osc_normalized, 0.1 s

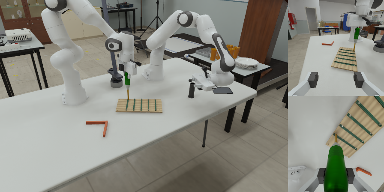R 277 -50 207, 0 -5 -100, 100 1 0, 36. L 576 271 186, -34 -94 0, -94 34 1, 64. Camera 1429 -676 786, -73 48 -49, 55 83 0

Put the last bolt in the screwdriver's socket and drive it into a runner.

[0.010, 0.031, 0.011, -0.039, 0.012, 0.001, 0.99, -0.009, -0.009, 0.062, -0.025, -0.069, 0.007, -0.59]
